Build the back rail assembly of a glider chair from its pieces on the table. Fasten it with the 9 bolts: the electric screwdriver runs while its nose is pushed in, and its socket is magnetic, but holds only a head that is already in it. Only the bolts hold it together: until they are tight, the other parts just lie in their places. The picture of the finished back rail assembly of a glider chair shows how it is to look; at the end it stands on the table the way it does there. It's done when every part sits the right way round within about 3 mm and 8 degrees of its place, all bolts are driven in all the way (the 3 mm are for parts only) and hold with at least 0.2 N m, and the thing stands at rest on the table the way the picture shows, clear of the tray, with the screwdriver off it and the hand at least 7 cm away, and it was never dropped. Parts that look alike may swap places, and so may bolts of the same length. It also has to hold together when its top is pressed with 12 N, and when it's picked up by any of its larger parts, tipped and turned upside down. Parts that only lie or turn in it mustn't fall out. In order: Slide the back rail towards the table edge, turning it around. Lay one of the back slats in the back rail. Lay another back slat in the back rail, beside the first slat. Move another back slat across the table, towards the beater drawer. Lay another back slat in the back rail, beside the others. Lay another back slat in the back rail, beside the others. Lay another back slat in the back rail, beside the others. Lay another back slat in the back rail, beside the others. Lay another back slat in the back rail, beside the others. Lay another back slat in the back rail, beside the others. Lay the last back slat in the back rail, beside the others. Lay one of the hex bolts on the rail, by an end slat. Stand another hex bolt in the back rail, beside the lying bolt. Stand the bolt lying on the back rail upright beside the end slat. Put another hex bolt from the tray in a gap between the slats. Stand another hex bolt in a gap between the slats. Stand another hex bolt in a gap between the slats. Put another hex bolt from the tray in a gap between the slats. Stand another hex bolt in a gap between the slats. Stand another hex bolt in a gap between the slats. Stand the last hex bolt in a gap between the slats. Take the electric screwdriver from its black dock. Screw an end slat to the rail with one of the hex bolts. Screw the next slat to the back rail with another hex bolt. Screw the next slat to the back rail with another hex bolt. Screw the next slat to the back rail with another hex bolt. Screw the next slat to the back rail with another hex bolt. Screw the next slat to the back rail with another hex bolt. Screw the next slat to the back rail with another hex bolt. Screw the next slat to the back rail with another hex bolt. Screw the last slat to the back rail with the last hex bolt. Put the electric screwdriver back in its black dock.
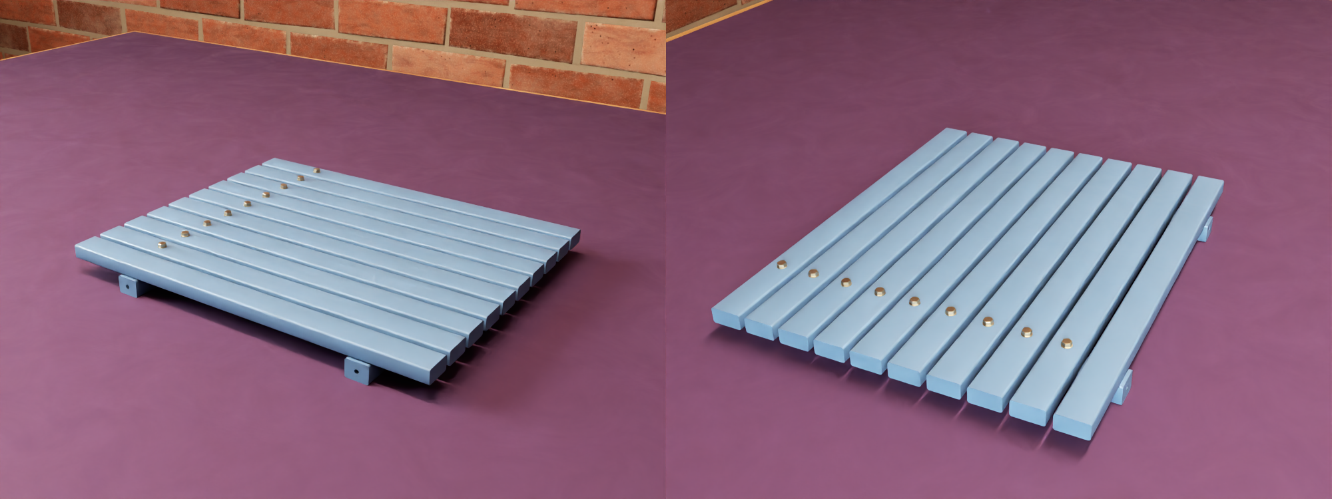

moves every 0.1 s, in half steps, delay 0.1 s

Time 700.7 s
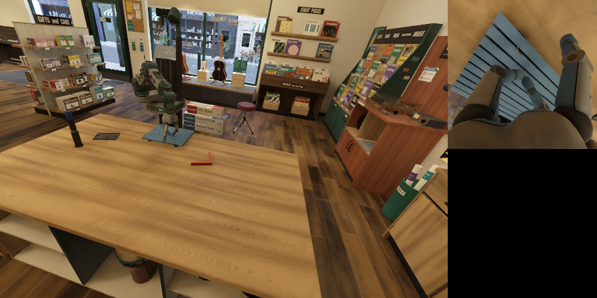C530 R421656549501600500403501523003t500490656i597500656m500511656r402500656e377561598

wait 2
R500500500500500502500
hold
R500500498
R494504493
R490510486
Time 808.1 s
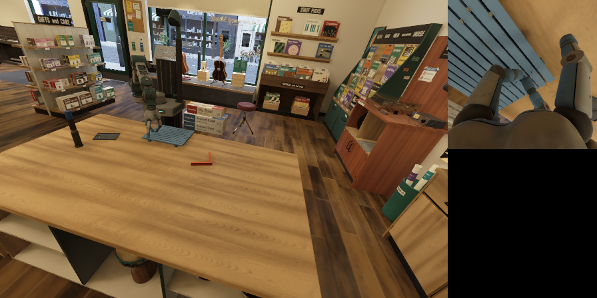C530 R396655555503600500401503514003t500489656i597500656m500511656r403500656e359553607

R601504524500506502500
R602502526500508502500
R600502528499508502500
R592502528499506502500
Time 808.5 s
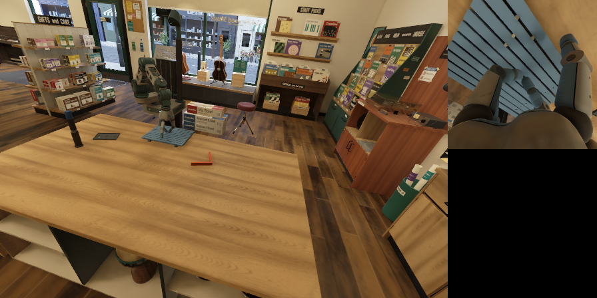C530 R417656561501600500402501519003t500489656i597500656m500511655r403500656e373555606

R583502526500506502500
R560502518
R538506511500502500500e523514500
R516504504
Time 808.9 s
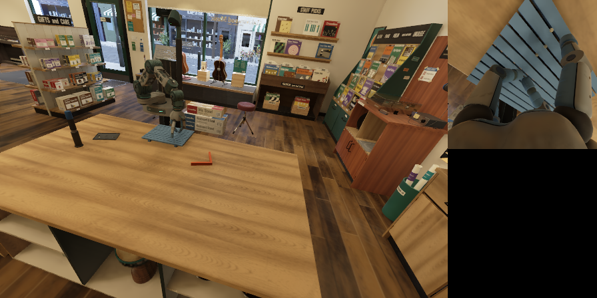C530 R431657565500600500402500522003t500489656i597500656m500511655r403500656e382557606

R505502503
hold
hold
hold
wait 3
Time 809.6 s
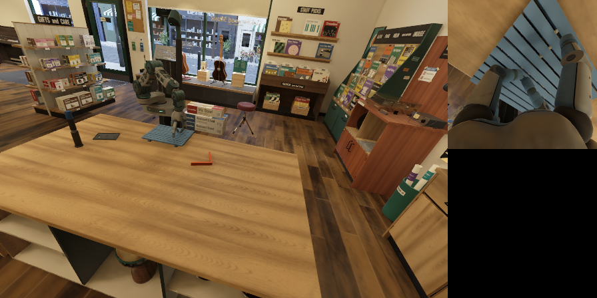C530 R432657565500600500402500522003t500489656i597500656m500511655r403500656e383558606

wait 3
R497502497
R494504491
R489510482500502500500
R487516474
R487518474
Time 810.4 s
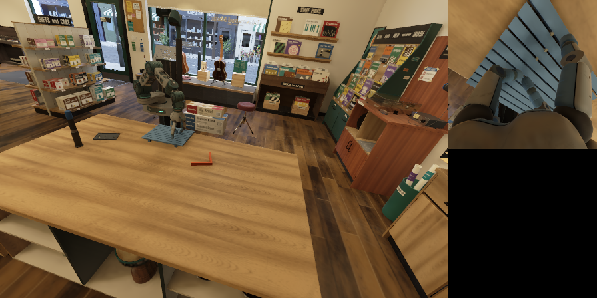C530 R430658562500600500403500523003t500489656i597500656m500511655r403500656e382559605

R491518482
R496514491
R500510498
R500506500
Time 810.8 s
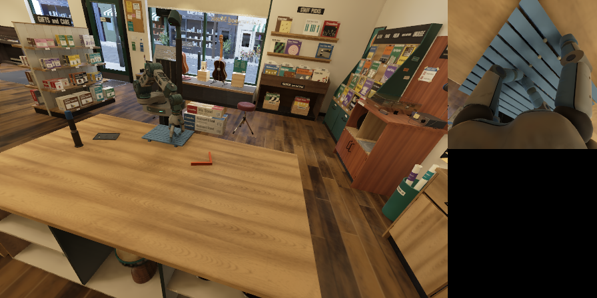C530 R429662559500600500403500523003t500489656i597500656m500511655r403500656e383561602

R500502500
hold
hold
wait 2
Rm500490495
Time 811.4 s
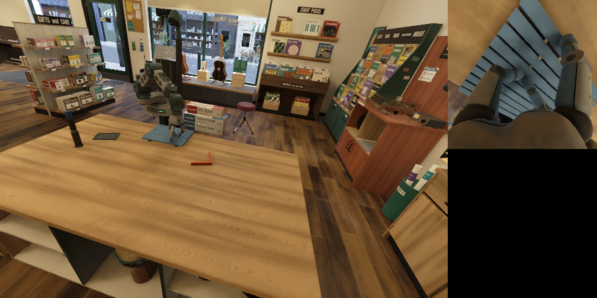C530 R429662559500600500403500523003t500489656i597500656m500511655r403500656e383561602

Rt500504498i505500497m500493496r495500498
Rt500498500i515500491m500500499r485500491
Rt500493502i524500484m500507502r485500491
Rt500493502i519500487m500508502r483500488
Rt500494501i513500490r485500488
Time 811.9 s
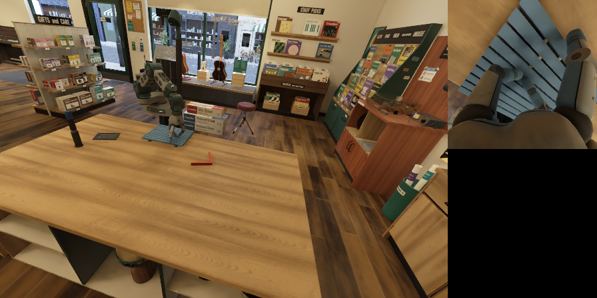C530 R429662559500600500403500523006t500487656i611500648m500512655r391500650e383561602

hold
Rt500499500i504500497
hold
R500498500
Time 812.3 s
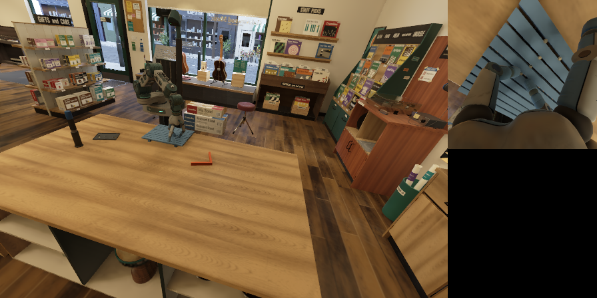C530 R429662559500600500403500523019t500481657i624500638m500518657r377500638e383561602

R500494500
R500488500
R498482500
R502480510
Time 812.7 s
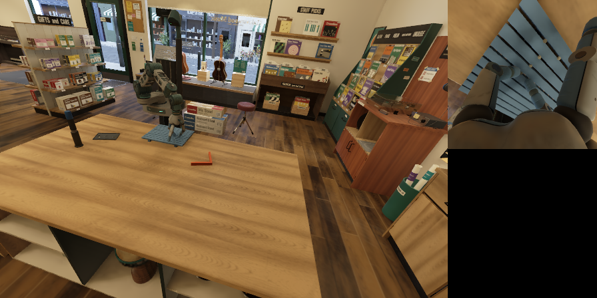C530 R429661559500600500403500523019t500481657i625500638m500518657r376500638e382560603

R510482522
R514486530
R514492531
R509496520
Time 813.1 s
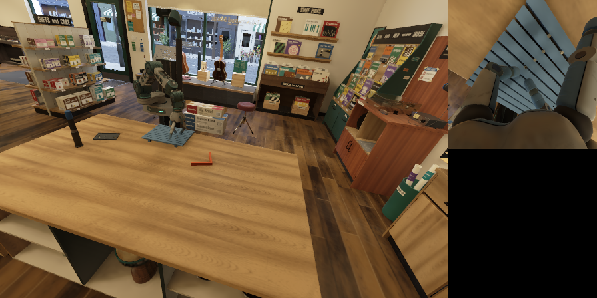C530 R431657564500600500403500523019t500481657i625500638m500518657r376500638e382558606

hold
hold
hold
hold
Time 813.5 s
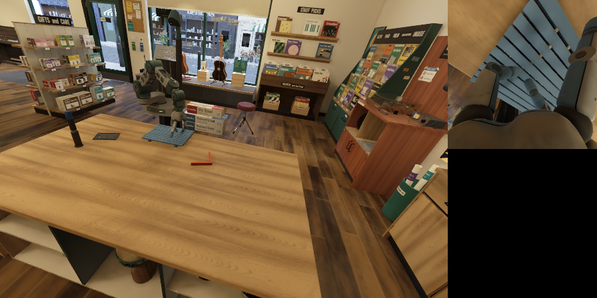C530 R432657565500600500403500523019t500481657i625500638m500518657r376500638e383557606

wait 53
R496498499500498500500
R482498494500496500500
R462498487500492500500
R437498481500486500500
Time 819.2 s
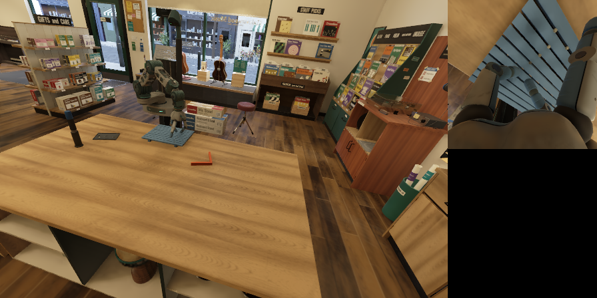C530 R429657565500600500402500521019t500481657i625500638m500518657r376500638e380557606

R417498476500480500500
R404496471500476500500
R399496468500476500500
R396496471500476500500e434496500
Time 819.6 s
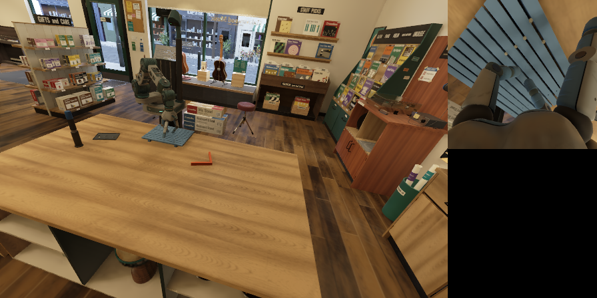C530 R411656559500600500400500505019t500481657i624500638m500518657r376500638e368554606

R394498473500476500500
R395498477500478500500
R398498481500478502500
R398498481500478502500
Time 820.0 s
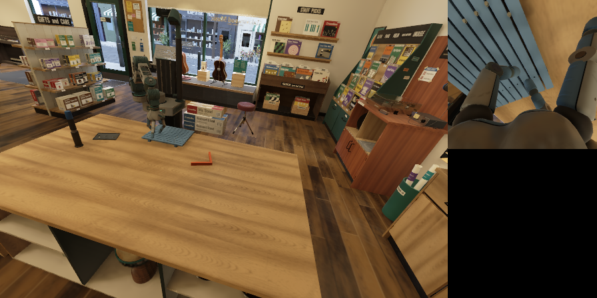C530 R391656554501600500401501490019t500481657i624500638m500518657r376500638e358553606

R394498482500476500500
R395498484500476500500
R396500489500478500500
R395502492500478500500
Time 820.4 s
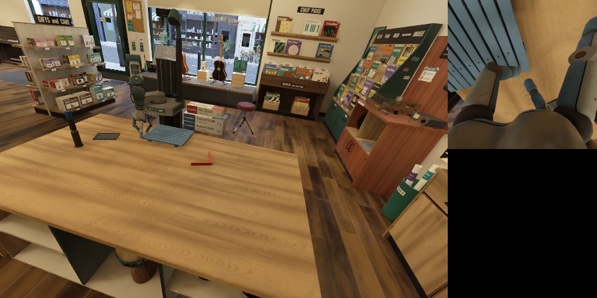C530 R369655550500600500404500472019t500481657i624500638m500518657r376500638e346552607

R393502494500478500500
R394502496500478502500e449506511
R397500500500476502500
R399498501500476500500
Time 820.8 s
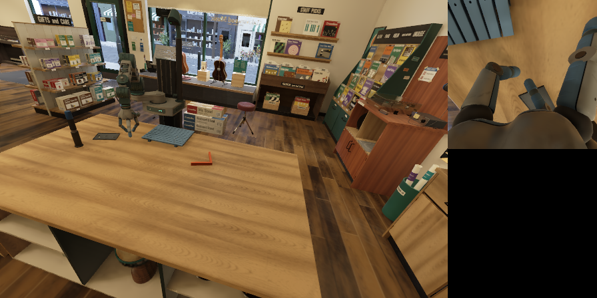C530 R343656549500600500411500454019t500481657i624500638m500518657r376500638e332552610

R398498504500478500500
R397502508500478500500
R397504510500476502500
R397502510499476502500
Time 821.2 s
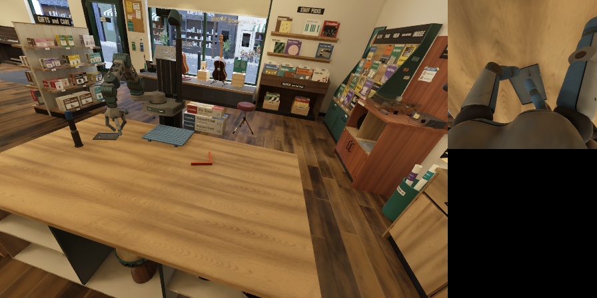C530 R321656550501600500420501440019t500481657i624500638m500518657r376500638e321553612

R403504508498480500500
R420512508500484500500e460518506
R444520506500488500500
R472520503500494502500
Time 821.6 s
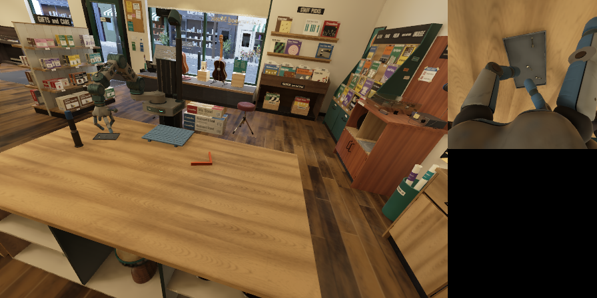C530 R304657552500600500429500429019t500481657i624500638m500518657r376500638e314555613

R492514500
R500508498
hold
hold
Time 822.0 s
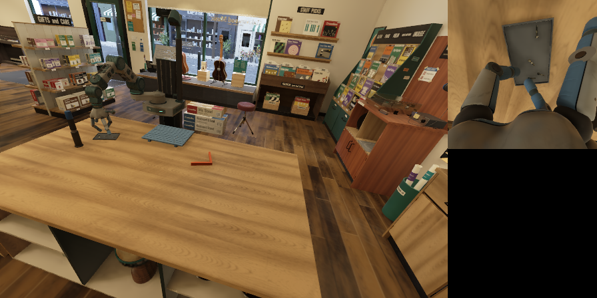C530 R300660552500600500431500427019t500481657i624500638m500518657r376500638e312557612

hold
hold
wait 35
R502504493501500498500
R509508485505500495500
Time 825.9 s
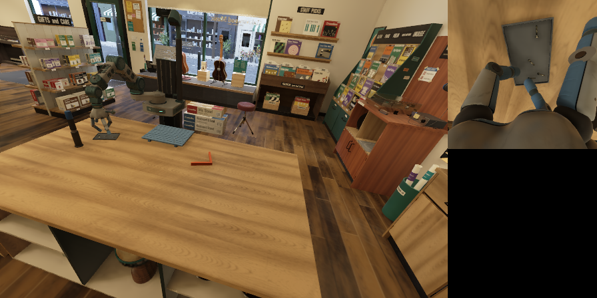C530 R300661552500600501431501428019t500481657i624500638m500518657r376500638e312558611

R515516478508500492500
R520520474508502492500
R517522479507502494500
R509520487
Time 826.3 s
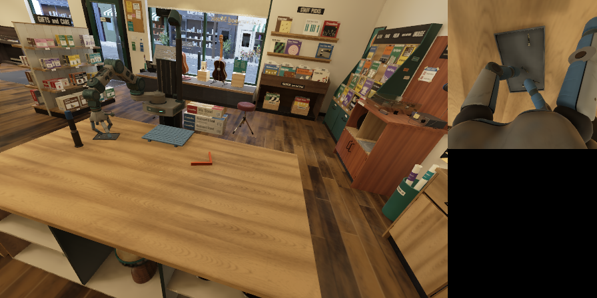C530 R304664548505600506431508428019t500481657i624500638m500518657r376500638e312562606

R503514495501500498500
R501510498
hold
hold
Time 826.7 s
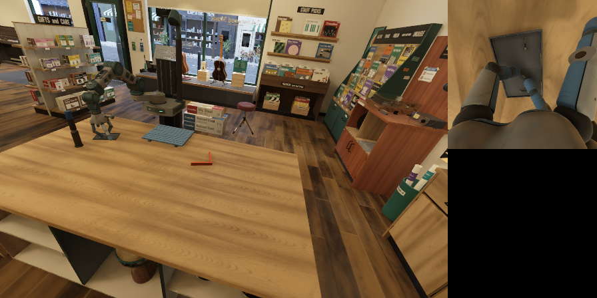C530 R304667547507600507431510429019t500481657i624500638m500518657r376500638e312565602

hold
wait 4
R500504500
R500508502
R500508502
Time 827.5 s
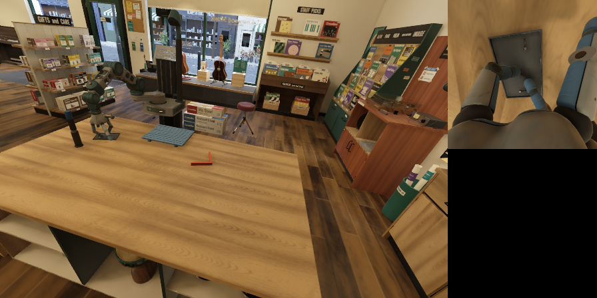C530 R304667547507600507431510429019t500481657i624500638m500518657r376500638e312565602

hold
hold
Rm500501501
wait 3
Rm500502501
Rt500505500m500497501
Rm500496501
Rt500505500m500496500
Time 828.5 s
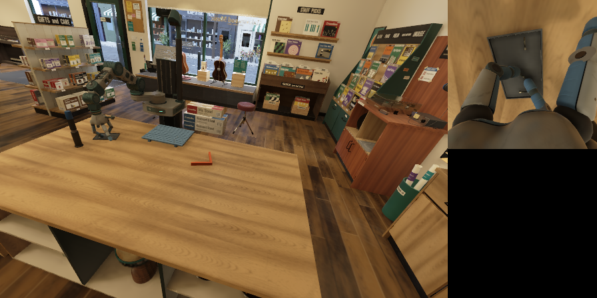C530 R304668547506600506431509429016t500482657i624500638m500517657r376500638e312565602

Rt500502499m500498499
Rt500504498i498500502m500494497r501500501
Rt500504498i496500504m500494497r502500503
Rt500504498i494500505r503500503
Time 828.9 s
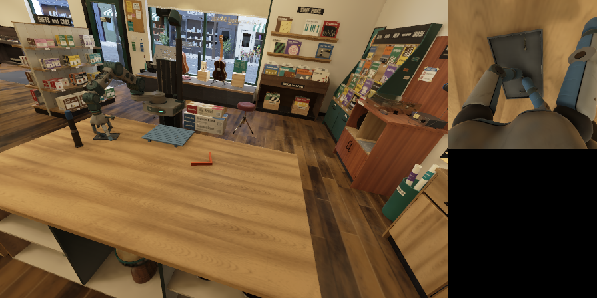C530 R304668547506600507431509429006t500487657i624500639m500512656r377500638e312565602

Ri495500504m500495497r505500504
Rt500502499i495500504m500494497r507500505
Rt500503498i493500505m500493496r507500505
Rt500504498i493500505m500492496r506500505
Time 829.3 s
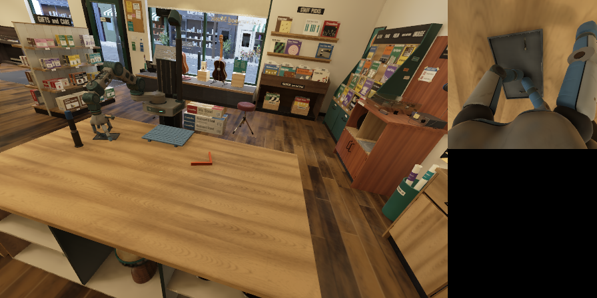C530 R304668547507600507431509429003t500489655i617500644m500511656r383500643e312565602

Ri493500505m500491495r506500504
Rt500505498i493500505m500490495r507500505
Ri493500505r507500505
Ri493500504r507500504
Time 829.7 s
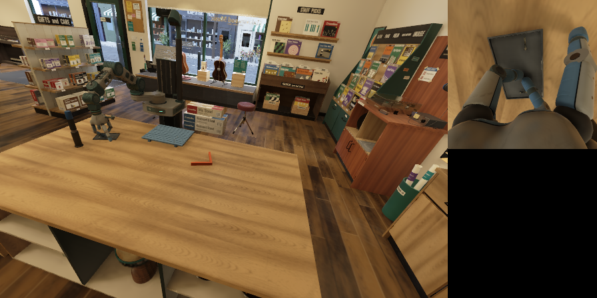C530 R304668547507600507431510429003t500490655i608500650m500511656r390500649e312565602

Rr507500504
Rr508500504
Ri496500502r506500503
Ri496500502r505500503
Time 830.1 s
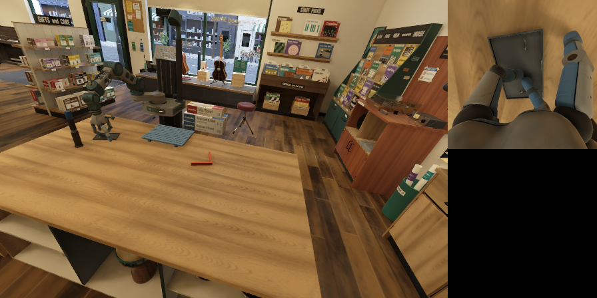C530 R304668547507600507431510429003t500490655i602500654m500511656r400500654e312565602

Ri496500502
Ri497500501
hold
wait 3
R500500500
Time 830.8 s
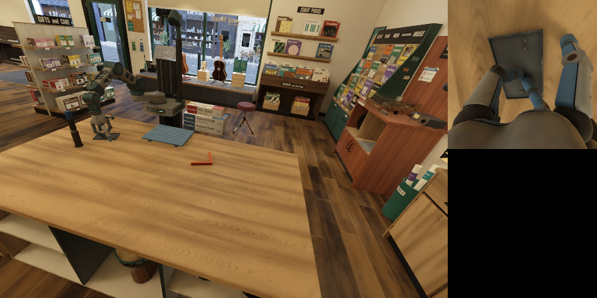C530 R304668547507600507431510429003t500490655i597500656m500511656r403500656e312565602

R500496500
R500486502
R502474501
R506464500500498500500
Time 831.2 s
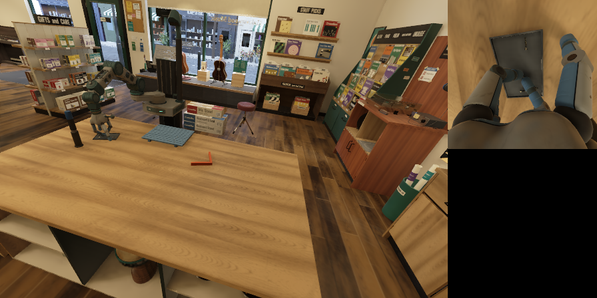C530 R305666547507600507431510429003t500489656i597500656m500511656r403500656e312564603

R514458498500492500500
R536462497498482499500
R561470497498470499500
R583480495498460499500
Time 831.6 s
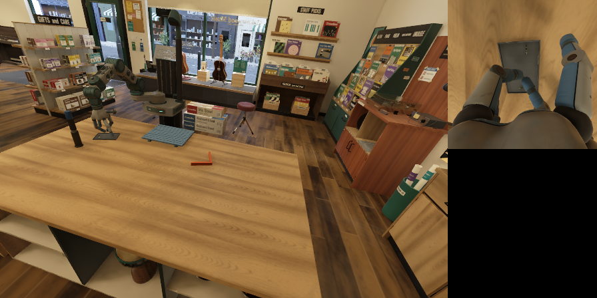C530 R312657547506600506440509420003t500489656i597500656m500511656r403500656e316559606

R597488494496452499500e544492501
R602494496496448499500
R603494498496448499500
R603498498498450499500
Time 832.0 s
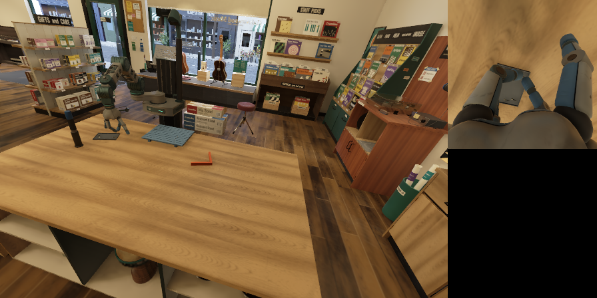C530 R333655546505600505474506404003t500489656i598500656m500511656r403500656e326557606

R601498499498450499500
R602500503495450497500
R605500506495450497500
R605500506496450499500
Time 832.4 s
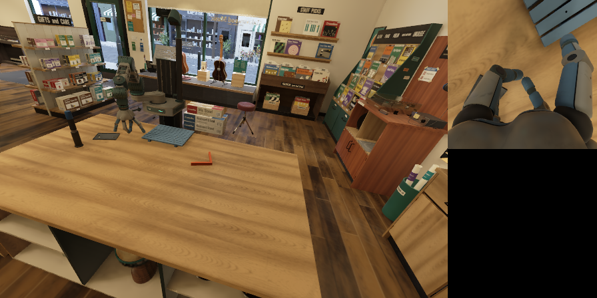C530 R353655546504600504506504400003t500489656i598500656m500511656r403500656e335556605

R603498507498448500500e553508497
R604498511498448500500
R602498513496450499500
R603500515496450499500
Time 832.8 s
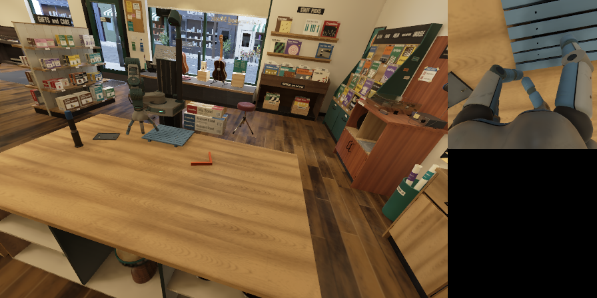C530 R378655548502600503548501412003t500489656i598500656m500511656r403500656e349557604

R603502517498448499500
R602500521498448500500
R599498524496448501500
R600498526496448501500
